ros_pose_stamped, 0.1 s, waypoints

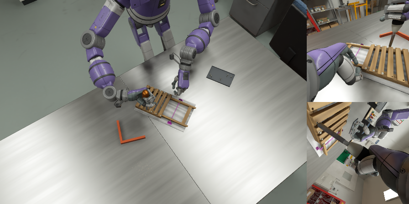R 512 -361 174, 97 26 -4, -26 97 -4, 0, tips 35 63 103, 20 36 70, 5 35 69, -9 32 63. L 445 -195 60, -14 -40 -91, -94 34 0, 3, tips 18 -34 107, 18 -61 107, 6 -43 74, -10 -40 66. Base. Camera 899 -590 1100, -39 22 -89, 55 84 -3
right_pose: {position: {x: 0.5121, y: -0.3608, z: 0.1740}, orientation: {x: -0.109, y: 0.713, z: 0.074, w: 0.689}}
right_gripper: {position: 0.0000}
right_thumb: {thumb_x: 0.0350, thumb_y: 0.0632, thumb_z: 0.1027}
right_index: {index_x: 0.0197, index_y: 0.0364, index_z: 0.0696}
right_middle: {middle_x: 0.0050, middle_y: 0.0354, middle_z: 0.0692}
right_ring: {ring_x: -0.0093, ring_y: 0.0319, ring_z: 0.0633}
left_pose: {position: {x: 0.4454, y: -0.1948, z: 0.0596}, orientation: {x: 0.561, y: -0.799, z: 0.125, w: 0.177}}
left_gripper: {position: 0.0030}
left_thumb: {thumb_x: 0.0178, thumb_y: -0.0339, thumb_z: 0.1067}
left_index: {index_x: 0.0184, index_y: -0.0608, index_z: 0.1073}
left_middle: {middle_x: 0.0065, middle_y: -0.0431, middle_z: 0.0737}
left_ring: {ring_x: -0.0102, ring_y: -0.0399, ring_z: 0.0657}
base: {forward: 0.0000, left: 0.0000, turn_left: 0.000}

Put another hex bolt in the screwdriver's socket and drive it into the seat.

right_pose: {position: {x: 0.5119, y: -0.3609, z: 0.1715}, orientation: {x: -0.108, y: 0.708, z: 0.075, w: 0.694}}
right_thumb: {thumb_x: 0.0340, thumb_y: 0.0672, thumb_z: 0.1007}
right_index: {index_x: 0.0209, index_y: 0.0456, index_z: 0.0553}
right_middle: {middle_x: 0.0055, middle_y: 0.0451, middle_z: 0.0567}
right_ring: {ring_x: -0.0107, ring_y: 0.0439, ring_z: 0.0533}
left_pose: {position: {x: 0.4454, y: -0.1939, z: 0.0602}, orientation: {x: 0.561, y: -0.798, z: 0.126, w: 0.182}}
left_gripper: {position: 0.0034}
left_thumb: {thumb_x: 0.0180, thumb_y: -0.0334, thumb_z: 0.1061}
left_index: {index_x: 0.0188, index_y: -0.0606, index_z: 0.1073}
left_middle: {middle_x: 0.0065, middle_y: -0.0431, middle_z: 0.0738}
left_ring: {ring_x: -0.0102, ring_y: -0.0399, ring_z: 0.0646}
base: {forward: 0.0002, left: -0.0001, turn_left: 0.001}
